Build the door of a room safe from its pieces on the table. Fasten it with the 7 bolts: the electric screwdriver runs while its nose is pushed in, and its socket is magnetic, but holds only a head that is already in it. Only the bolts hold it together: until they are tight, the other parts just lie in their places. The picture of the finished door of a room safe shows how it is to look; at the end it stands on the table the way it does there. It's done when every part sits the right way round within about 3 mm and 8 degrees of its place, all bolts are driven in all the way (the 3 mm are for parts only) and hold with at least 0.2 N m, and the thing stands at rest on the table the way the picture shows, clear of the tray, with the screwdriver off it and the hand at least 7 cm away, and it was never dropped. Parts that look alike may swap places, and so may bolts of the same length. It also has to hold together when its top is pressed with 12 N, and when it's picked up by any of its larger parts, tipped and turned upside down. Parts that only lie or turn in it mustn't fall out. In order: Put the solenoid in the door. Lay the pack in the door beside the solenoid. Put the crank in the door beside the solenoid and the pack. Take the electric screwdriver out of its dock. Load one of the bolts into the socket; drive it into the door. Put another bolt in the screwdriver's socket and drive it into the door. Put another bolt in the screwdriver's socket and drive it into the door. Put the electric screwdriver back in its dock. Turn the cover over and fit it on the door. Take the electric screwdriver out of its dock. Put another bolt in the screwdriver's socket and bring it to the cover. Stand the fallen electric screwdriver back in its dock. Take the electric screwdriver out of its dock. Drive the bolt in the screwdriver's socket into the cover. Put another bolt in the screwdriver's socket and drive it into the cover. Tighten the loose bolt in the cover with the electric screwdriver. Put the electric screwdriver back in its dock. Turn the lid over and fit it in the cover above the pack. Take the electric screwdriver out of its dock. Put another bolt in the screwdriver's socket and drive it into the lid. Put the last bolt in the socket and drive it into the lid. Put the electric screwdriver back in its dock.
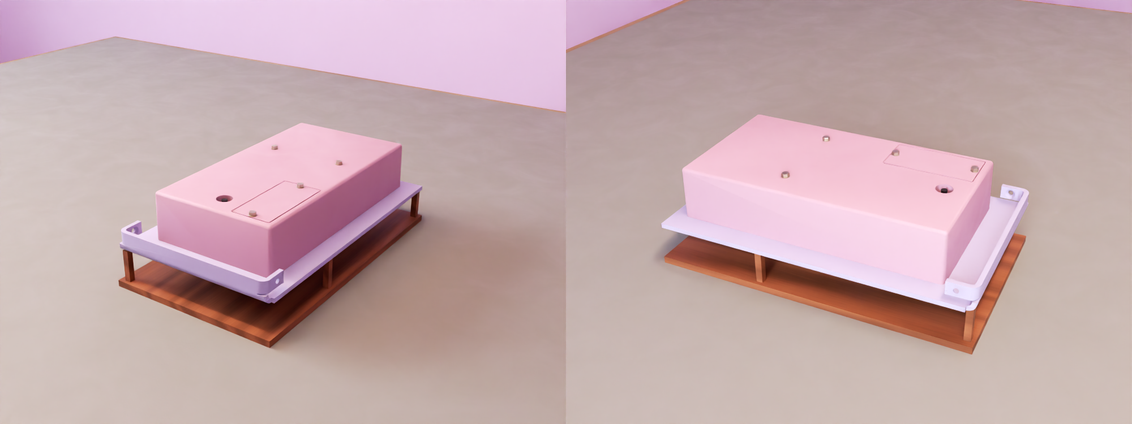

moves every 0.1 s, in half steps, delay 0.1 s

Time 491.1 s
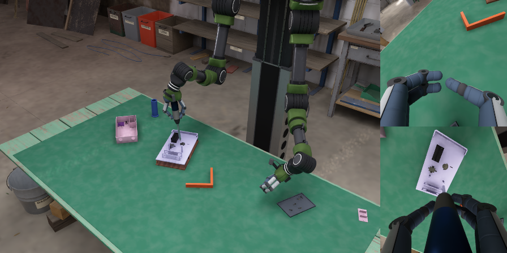C533 R478743646508600496597493522026t500479644i512522646m488521646e536719717 L578785553426566489525542587006t500512629i512489631m488489630e624716626

R468566565510486524500i500483494 L540510493480544476500
R483558538505490515500 L540512495480544476500
R493544519503494509500 L540510495480544476500
R499526508 L540510493480546478500
L540508493480546478500
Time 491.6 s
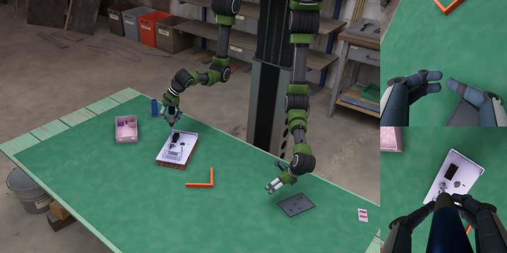C533 R473754654497600501596502529026t500479644i512523646m488521646e542721726 L586788552435576500556547569006t500512629i512489631m488489630e623715622

L542508493480544478500
L541508495480544476500
L543508496480544476500
L541508495480544476500
L541508495480544478500
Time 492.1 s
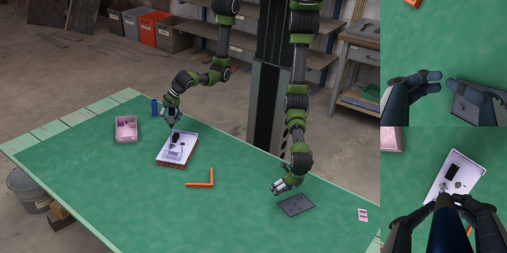C533 R473755654497600501596503529026t500479644i512523646m488521646e542721726 L594790550449586507580544542006t500512629i512489631m488489630e622714622

L540508493480544478500
L541510495480544478500
L541510495478544478500
L541508495478546478500
L540508495478546478500
